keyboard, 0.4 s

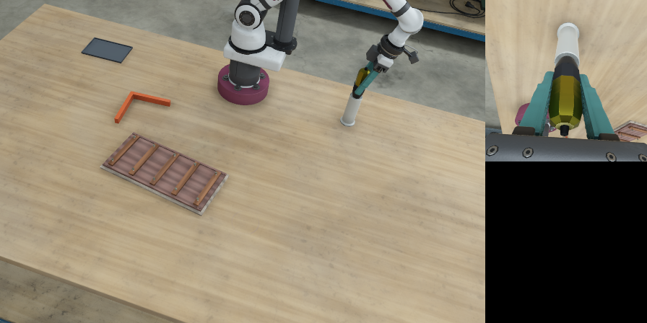R 427 874 1099, -30 95 4, -12 0 -99, 33. Camera 1781, 7 75 66, 100 -9 0

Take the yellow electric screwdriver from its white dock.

> d3 r29 j1 x10
